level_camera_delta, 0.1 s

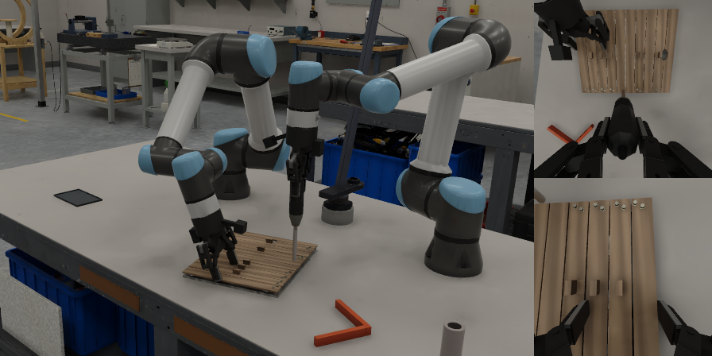R -84 668 1417, 34 94 -7, -38 6 -92, 85. L 91 461 1462, -2 100 -1, 38 1 92, 35. Camera 698, 1 29 96, 100 -3 0

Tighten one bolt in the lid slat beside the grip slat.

R500503500499500500500 L511500533500500500490
